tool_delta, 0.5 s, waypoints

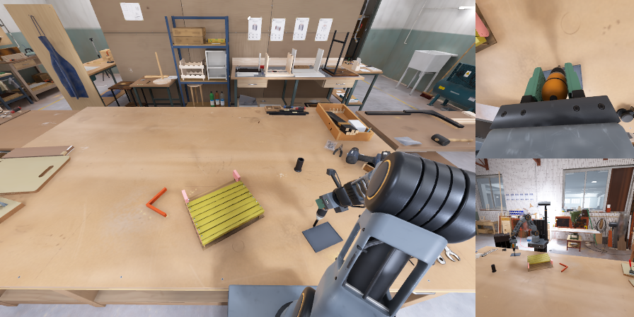R 358 598 427, -14 89 43, 95 0 31, 34. Base. Camera 1532, 0 65 76, 100 0 0

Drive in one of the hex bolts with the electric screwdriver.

R498500499500480500498 B500500500
